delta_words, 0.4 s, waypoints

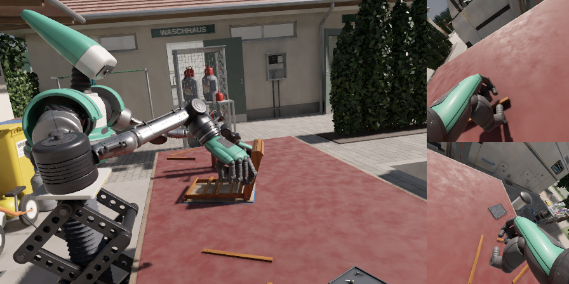R 34 287 715, 0 100 0, 85 0 -53, 13, tips 17 28 107, 17 67 108, 6 43 74, -10 40 66, -21 39 60. L 143 467 1418, 3 99 -10, -94 -1 -35, 13, tips 18 -28 107, 18 -67 108, 7 -43 74, -10 -40 66, -22 -39 59. Base. Camera 481, -2 22 97, 100 9 0

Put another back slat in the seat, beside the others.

Rt500500499i500500500m500500499r500500500l500500500 L down 19 open 1t500501500i500500500m500500499r500500500l501500500 B500500500
